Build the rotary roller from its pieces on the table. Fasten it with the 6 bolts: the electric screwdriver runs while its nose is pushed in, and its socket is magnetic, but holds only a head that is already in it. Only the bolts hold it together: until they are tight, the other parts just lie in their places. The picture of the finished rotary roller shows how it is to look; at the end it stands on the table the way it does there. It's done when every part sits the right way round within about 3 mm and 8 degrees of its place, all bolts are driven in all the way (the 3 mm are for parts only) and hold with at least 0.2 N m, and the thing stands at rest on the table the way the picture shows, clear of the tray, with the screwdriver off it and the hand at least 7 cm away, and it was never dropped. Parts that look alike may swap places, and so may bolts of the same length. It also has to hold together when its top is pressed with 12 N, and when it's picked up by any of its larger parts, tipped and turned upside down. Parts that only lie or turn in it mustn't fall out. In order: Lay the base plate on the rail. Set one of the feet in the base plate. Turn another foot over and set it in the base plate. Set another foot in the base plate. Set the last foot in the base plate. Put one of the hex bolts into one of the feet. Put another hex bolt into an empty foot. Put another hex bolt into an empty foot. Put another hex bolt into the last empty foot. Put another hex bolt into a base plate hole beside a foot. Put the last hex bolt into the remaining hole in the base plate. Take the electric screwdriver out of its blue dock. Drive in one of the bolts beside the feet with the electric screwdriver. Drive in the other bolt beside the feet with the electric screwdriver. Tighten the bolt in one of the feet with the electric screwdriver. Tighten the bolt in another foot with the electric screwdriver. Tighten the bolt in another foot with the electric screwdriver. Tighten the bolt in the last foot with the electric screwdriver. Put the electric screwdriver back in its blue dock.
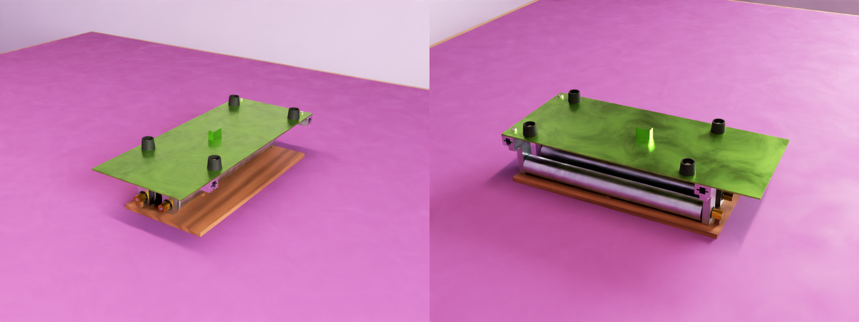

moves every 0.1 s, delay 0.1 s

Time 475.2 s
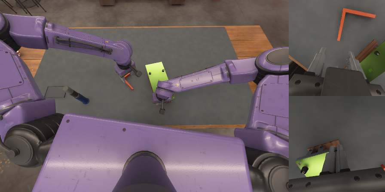C569 R522661301499600501400499490005e593563295 L473636334495600505577501564052e403544310

L452471522499531500500e456509471
Re500503500 L443471519499534501500
L437474513498534501500e451519460
L434476508498533501500
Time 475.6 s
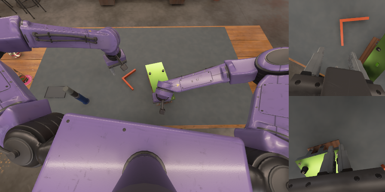C569 R522662301499600500400499490011e593564295 L461628340497600505592501539060e391546302

L433480502498532501500
L433481497499532501500
R500497500 L432483491499531501500
R500492500499501500500 L432485486499531502500
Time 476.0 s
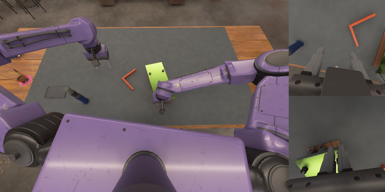C569 R522662301499600500400499490011e593565295 L441620342499600504600501505060e376553288

R499485500497505502500 L431487483499531502500
R499478501493510504500 L430489480498532502500
R500474505488517508500 L431491476498533502500
R500473510483523512500 L434493472498535502500e493546447
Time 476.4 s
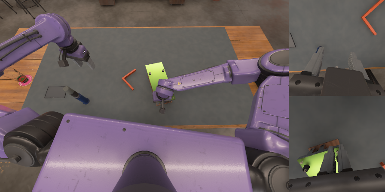C569 R522659301498600498400498494011e595564294 L420616338500600504596501472060e367566271

R502475518479528515500 L440497465498537502500
R503478525476531517489 L446501459498539502500
R506482532475533517500 L457508453498541502500
R507485537475534518500 L469514450498542502500
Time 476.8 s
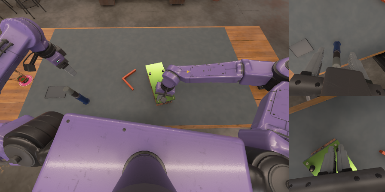C569 R522651305482597482403486522000e604566288 L401615329501600503578501438060e366581254

R507488541475534518500 L482525454498538502500
R507492544475534518500 L493535461498531502500e519534458
R507496545475534517500 L499543474498521501500
R506501545476534517500 L502547486498512501500
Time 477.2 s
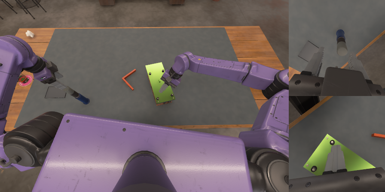C569 R524647317455584468421480559000e609573284 L392621315501600502547502412060e370594238

R504506540476534517500 L502545495e513520487
R502511535476533518500 L501540498
R502517527478531516500 L500531499
R501522520481527514500 L500522499
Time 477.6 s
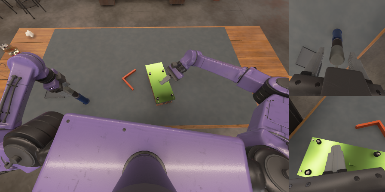C569 R525648329430565470451488586000e609582282 L393634312500600500537500407060e375601232

R501526513486521510500 L500513500
R500528507490514507500
R500525503
R500519501
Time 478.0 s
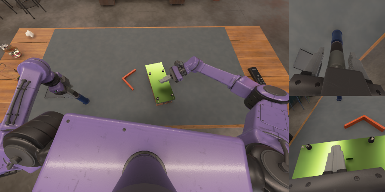C569 R526655334416550479475499597000e607591280 L393640311500600500537500407060e377604231

R500511500
hold
hold
hold
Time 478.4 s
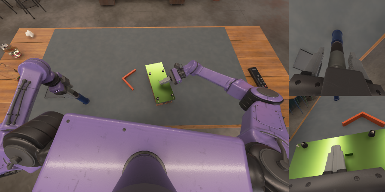C569 R526660334415548480478501597000e606594280 L393640312500600500537500407060e377604231

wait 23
R500501500 L500502500
L500504500e499497498
R500503500 L500507499
R500504500 L500509499e498495497
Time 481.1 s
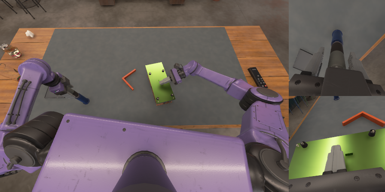C569 R526660334415548480478501597000e606594280 L393640312500600501537501407060e377604231

R500505500 L500508499
R499505500 L500506500500500500460
R499504500 L500503500500500500460
R499504499 L500501500500500500460
